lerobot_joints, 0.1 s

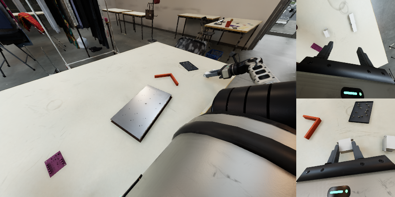R joints 140 122 -114 52 -72 70 -73, 238 -755 57, 79 -1 -61, 0 -100 1, 37. L joints 119 73 -100 111 -84 99 -13, 401 357 215, 14 7 -99, 76 63 15, 75. Torso joints 309. Base. Head -43 46. Camera 99 -55 423, 51 -48 -72, -69 -73 0
{"right_j1.pos": 139.7, "right_j2.pos": 121.8, "right_j3.pos": -113.8, "right_j4.pos": 51.9, "right_j5.pos": -71.9, "right_j6.pos": 70.2, "right_j7.pos": -73.5, "right_grip.pos": 34, "left_j1.pos": 119.2, "left_j2.pos": 73.5, "left_j3.pos": -100.5, "left_j4.pos": 111.0, "left_j5.pos": -83.6, "left_j6.pos": 99.4, "left_j7.pos": -13.2, "left_grip.pos": 68, "t1.pos": 309.2, "forward.pos": 0.0, "left.pos": 0.0, "turn_left.pos": 0.0, "pan.pos": -43.3, "tilt.pos": 46.1}

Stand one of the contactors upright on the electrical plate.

{"right_j1.pos": 129.9, "right_j2.pos": 126.0, "right_j3.pos": -110.6, "right_j4.pos": 70.2, "right_j5.pos": -76.4, "right_j6.pos": 66.1, "right_j7.pos": -60.8, "right_grip.pos": 0, "left_j1.pos": 114.7, "left_j2.pos": 75.8, "left_j3.pos": -102.6, "left_j4.pos": 105.5, "left_j5.pos": -85.3, "left_j6.pos": 96.9, "left_j7.pos": -5.4, "left_grip.pos": 68, "t1.pos": 309.1, "forward.pos": 0.0, "left.pos": 0.0, "turn_left.pos": 0.0, "pan.pos": -43.2, "tilt.pos": 46.0}
